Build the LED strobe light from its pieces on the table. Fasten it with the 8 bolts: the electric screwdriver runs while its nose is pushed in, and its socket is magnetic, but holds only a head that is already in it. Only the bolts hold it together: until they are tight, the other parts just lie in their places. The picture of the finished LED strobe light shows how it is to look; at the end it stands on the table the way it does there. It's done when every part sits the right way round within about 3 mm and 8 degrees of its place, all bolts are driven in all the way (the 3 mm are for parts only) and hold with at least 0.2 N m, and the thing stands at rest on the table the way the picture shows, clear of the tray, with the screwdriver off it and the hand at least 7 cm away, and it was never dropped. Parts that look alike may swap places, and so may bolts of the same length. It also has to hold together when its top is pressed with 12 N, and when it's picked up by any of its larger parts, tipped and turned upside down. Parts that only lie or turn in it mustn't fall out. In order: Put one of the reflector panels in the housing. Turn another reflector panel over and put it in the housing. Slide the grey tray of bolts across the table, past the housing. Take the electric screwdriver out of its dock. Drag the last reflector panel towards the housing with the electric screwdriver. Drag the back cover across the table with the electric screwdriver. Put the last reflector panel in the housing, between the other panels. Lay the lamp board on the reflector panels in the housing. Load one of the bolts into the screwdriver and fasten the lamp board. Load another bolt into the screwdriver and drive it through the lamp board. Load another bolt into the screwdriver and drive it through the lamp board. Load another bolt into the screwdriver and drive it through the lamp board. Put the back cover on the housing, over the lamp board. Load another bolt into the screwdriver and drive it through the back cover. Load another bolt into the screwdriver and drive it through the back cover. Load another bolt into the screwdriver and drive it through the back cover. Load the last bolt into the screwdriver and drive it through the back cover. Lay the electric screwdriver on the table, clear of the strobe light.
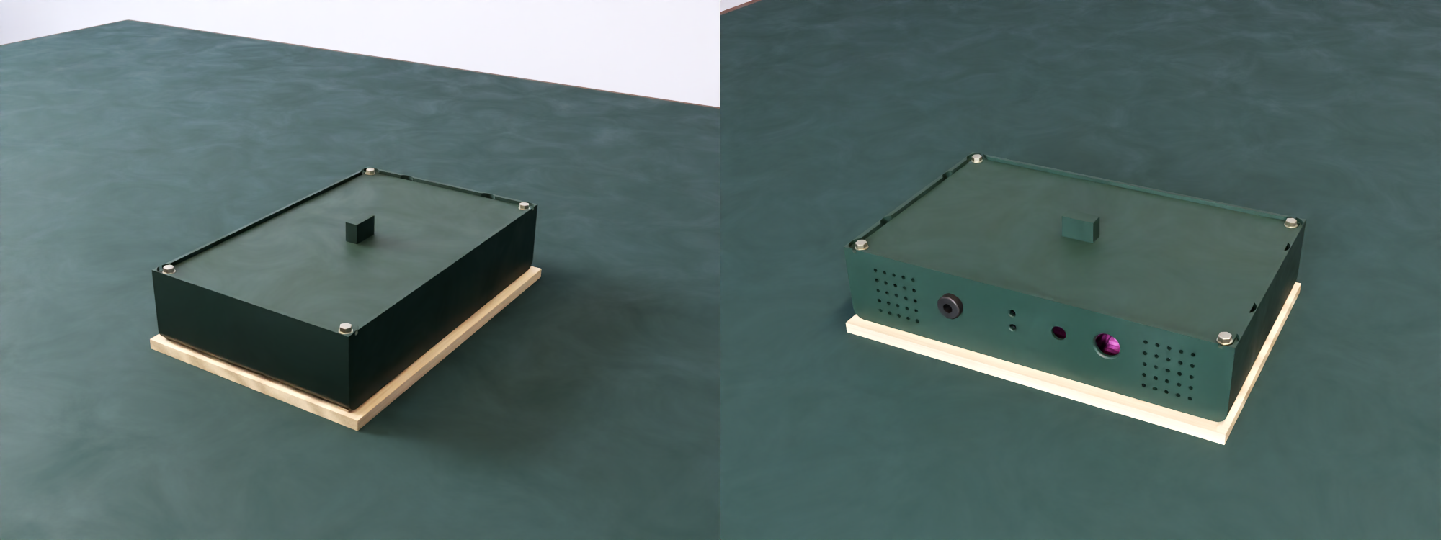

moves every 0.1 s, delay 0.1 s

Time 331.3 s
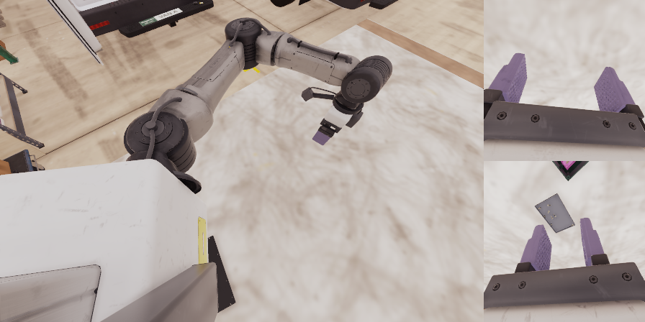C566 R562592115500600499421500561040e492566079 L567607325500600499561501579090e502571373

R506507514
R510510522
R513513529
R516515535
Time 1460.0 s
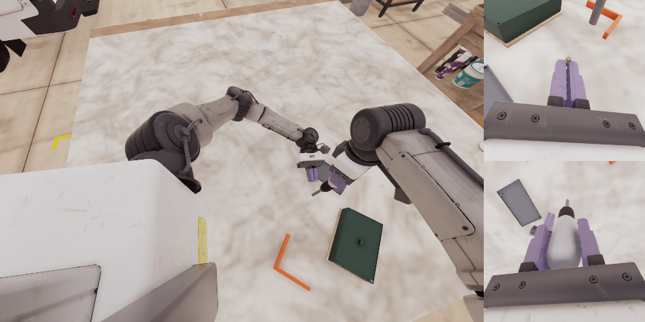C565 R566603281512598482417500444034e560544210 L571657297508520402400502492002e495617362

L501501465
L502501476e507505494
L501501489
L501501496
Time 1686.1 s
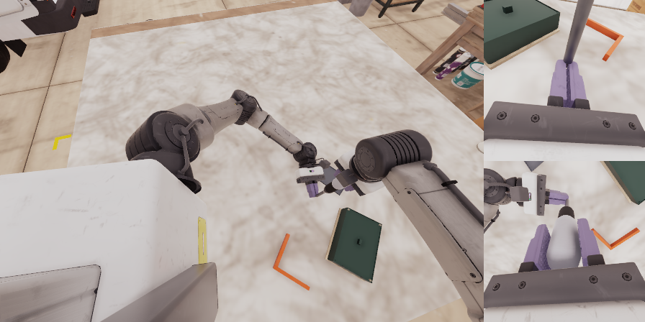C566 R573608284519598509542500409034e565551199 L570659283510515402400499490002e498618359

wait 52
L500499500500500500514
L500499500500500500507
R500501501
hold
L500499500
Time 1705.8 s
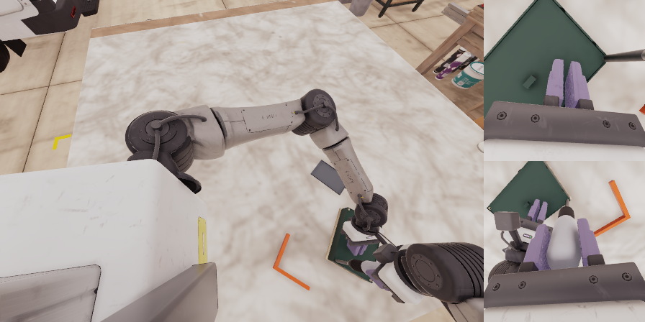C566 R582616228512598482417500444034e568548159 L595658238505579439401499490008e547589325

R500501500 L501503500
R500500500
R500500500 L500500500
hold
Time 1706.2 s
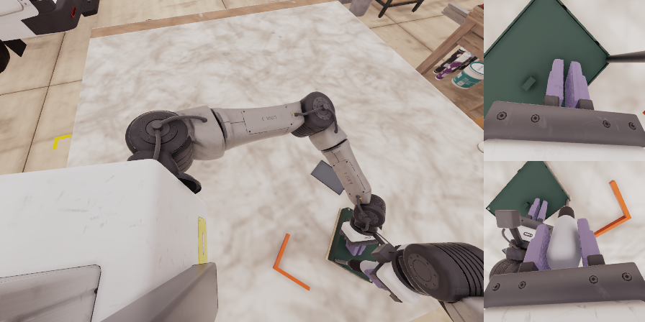C566 R582617228512598482417500444034e569549159 L595659238506579439401499490008e547590324

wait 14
R500501500
R500503500
R500504500
R499506500
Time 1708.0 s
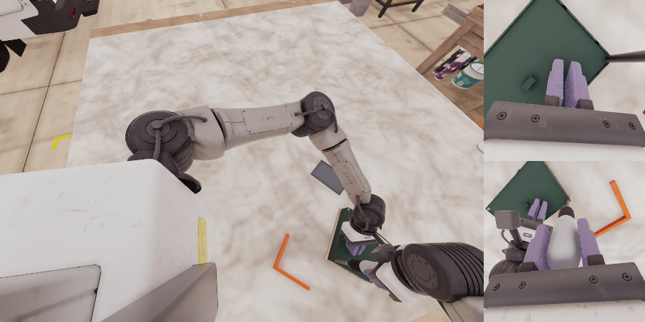C566 R582618228512598482417500444034e569549159 L595659238506579439401499490008e547590325

hold
R500505499
Re500499501
hold
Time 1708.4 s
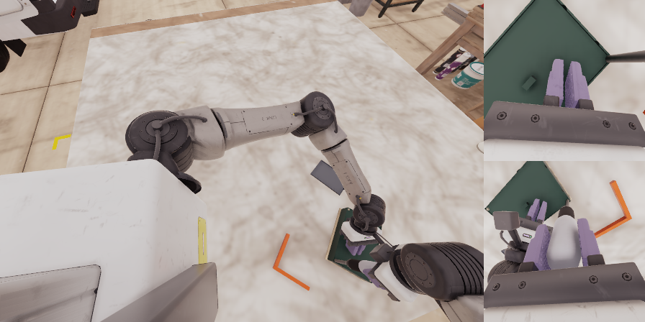C566 R582618228512598482418500443034e569550159 L595659238506579439401499490008e547590325

hold
hold
hold
hold
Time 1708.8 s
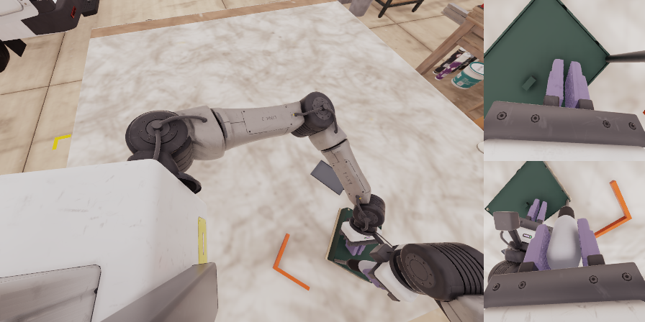C566 R582618228512598482417500444034e569549160 L595659238506579439401499490008e547590325

hold
R500505499
L499501500
hold
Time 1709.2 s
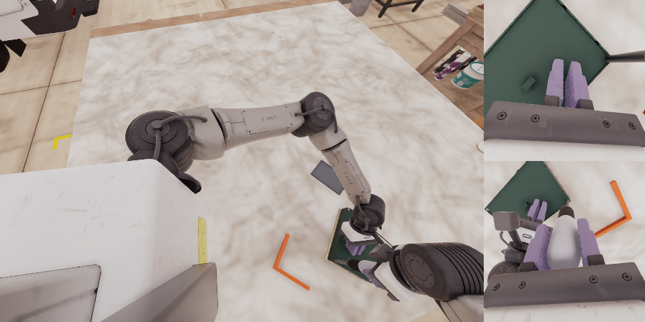C566 R582619228512598482418500443034e569549159 L595660238506579439401499490008e547590325

L500502500
hold
L500501500
R499505500 L500501500
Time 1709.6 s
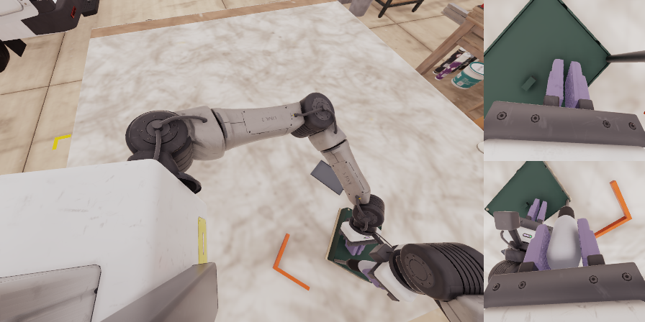C566 R582619228512598482418500443034e569549159 L595660238506579439401499490008e547591324

hold
L500501501
R500505499 L500501501
L500502500
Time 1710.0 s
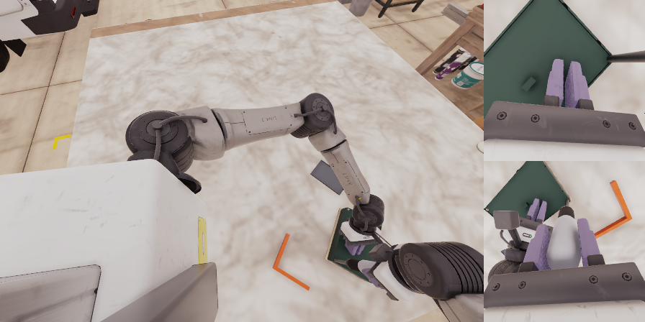C566 R582619228512598482418500443034e569549160 L596661238506579439401499490008e547591324

hold
L499501500
hold
R500505500 L500501500
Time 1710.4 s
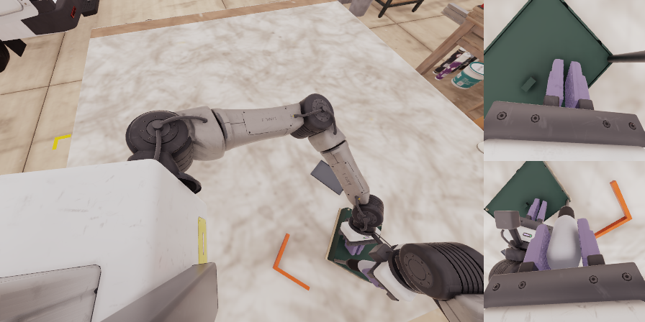C566 R582619228512598482418500443034e569549160 L595661238506579439401499490008e547591324

L500501500
hold
hold
R499505500
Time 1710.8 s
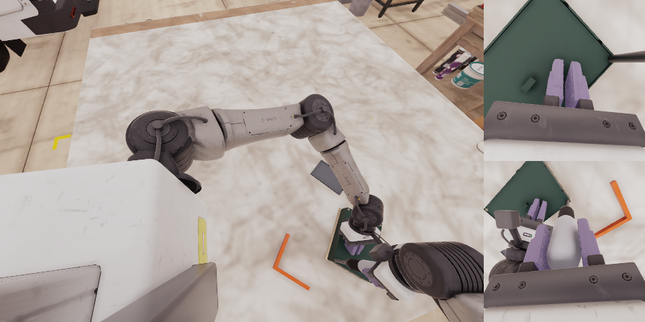C566 R582619228512598482417499443034e569550160 L596661238506579439401499490008e547591324

hold
hold
R500505499
hold
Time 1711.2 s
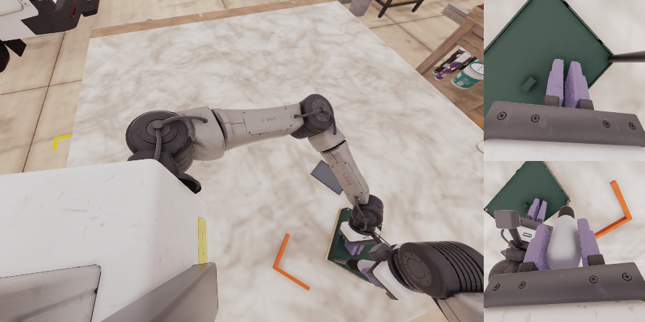C566 R582619228512598482417500443034e569550160 L596661238506579439401499490008e547591324

hold
hold
hold
hold
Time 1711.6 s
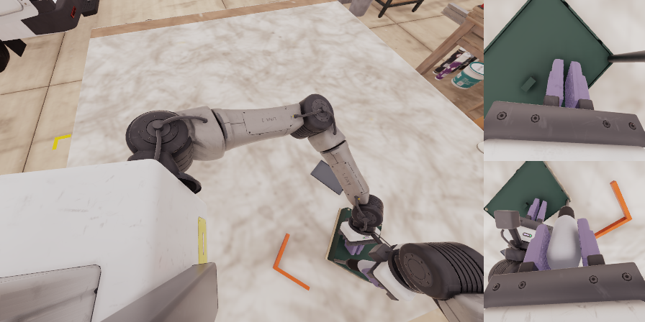C566 R582619228512598482418499443034e569550160 L596661238506579439401499490008e547591324

hold
hold
hold
hold
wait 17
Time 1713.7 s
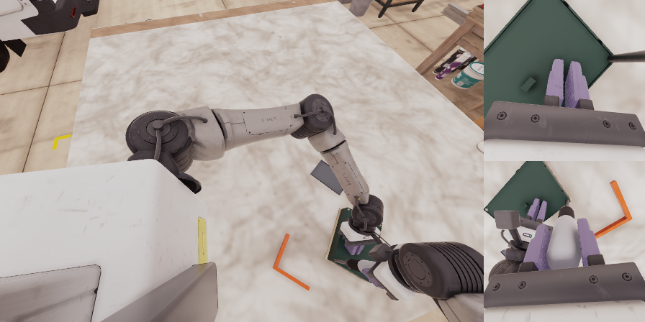C566 R582619228512598482418499443034e569550160 L596661238506579439401499490008e547591324

hold
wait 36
R499503500
R499501500
R499498500
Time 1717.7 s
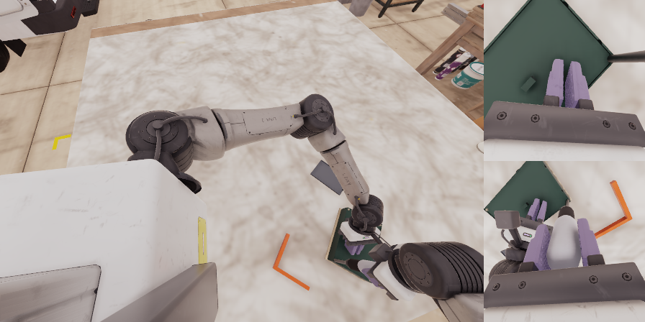C566 R582619228512598482417500444034e569550160 L596661238506579439401499490008e547591324

R500495499
R500493499500500500500
R501490499
R501491500
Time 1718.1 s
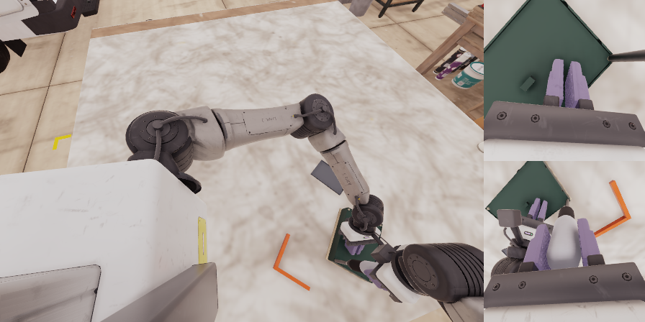C566 R582617228512598482418500443034e569549159 L595661238506579439401499490008e547591324

R500494500
hold
hold
hold
hold
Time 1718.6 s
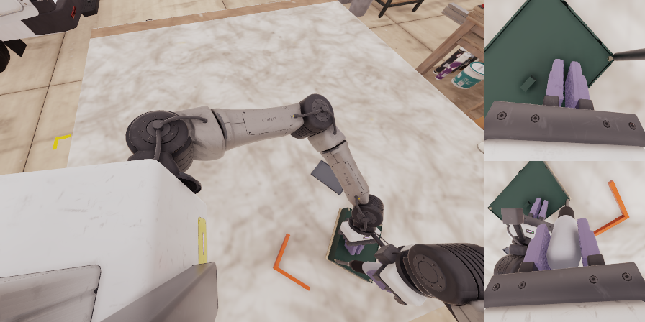C566 R582615228512598482417500443034e568547159 L595661238506579439401499490008e547591324

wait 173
R500496501 L500497501
R500489501 L500492503
R497486496501497502500 L500486509
R492487486503490506500 L499479518
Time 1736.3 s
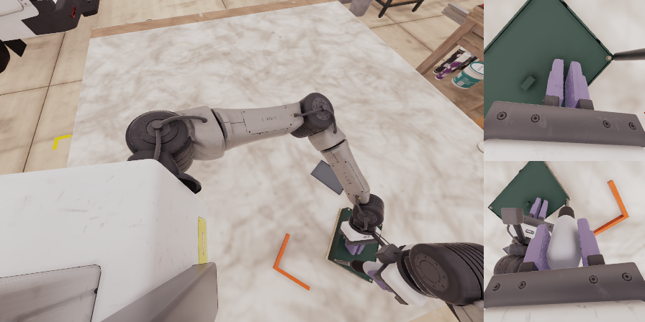C566 R582613228512598482418500443034e568547159 L595660239506579439401499490008e547590325

R484495475505483511500 L497477528
R477506466506477515500e491512454 L497480537
R473514462507474517500 L496485544500502499503
R471516460508473517500 L494487547501506498500
